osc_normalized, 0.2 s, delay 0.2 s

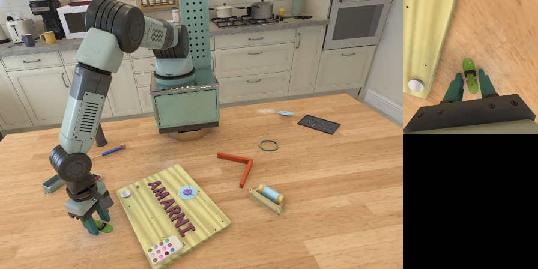R 461 -293 12, -1 0 -100, 87 -49 0, 37. Camera 945 -31 575, -84 8 -54, 13 99 -7

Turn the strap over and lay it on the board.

[0.000, 0.000, 0.000, 0.000, 0.000, 0.000, 0.69]
